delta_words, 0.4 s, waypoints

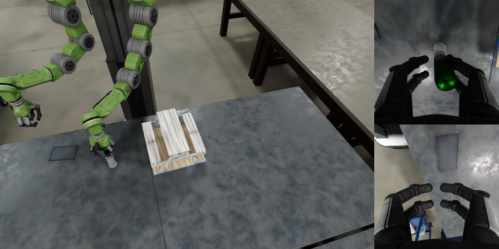R -808 921 745, 0 100 0, 0 0 -100, 13, tips 18 -14 131, 18 14 130, -18 15 131, -18 -14 131. L -429 1007 614, -6 100 -3, 100 6 0, 32, tips 21 24 147, 18 -24 147, -18 -24 147, -18 18 146. Base. Camera 1909, 0 78 62, 100 0 0

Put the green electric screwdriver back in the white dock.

R right 1 near 1 tipaway 0 open 1t500500500i500500501m500500500r500501500 L right 4 down 1 near 1 tipaway 0 open 27t493519499i500491500m500491500r500534500 B500500500
